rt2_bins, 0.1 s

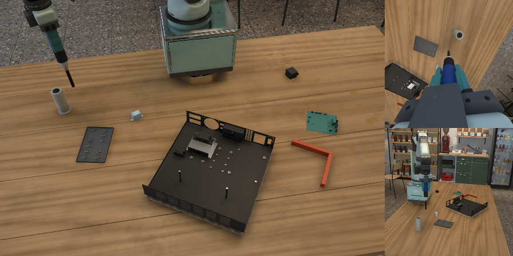R 179 -447 314, -1 1 -100, -93 -38 0, 32. Camera 1050 -164 892, -64 8 -76, 15 99 -2

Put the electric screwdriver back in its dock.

0 120 114 129 128 128 122 255
